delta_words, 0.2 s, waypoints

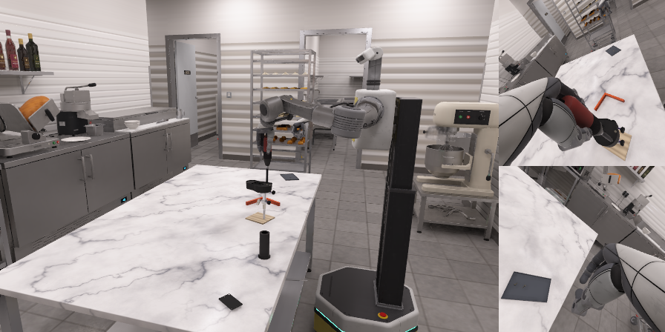R 345 394 2383, 0 100 0, -98 0 22, 3, tips 17 37 122, 19 65 123, 7 47 80, -11 43 72. L 81 313 1530, 2 100 4, 24 3 -97, 28, tips 16 -32 133, 26 -77 135, 7 -75 135, -11 -72 131. Base. Camera 1424, 0 24 97, 100 0 0

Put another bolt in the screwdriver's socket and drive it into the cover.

R right 0 open 1t500499499i500500500m500500500r500500500 L down 3 tipaway 0 close 15t502461482i496529490m500511496 B500500500
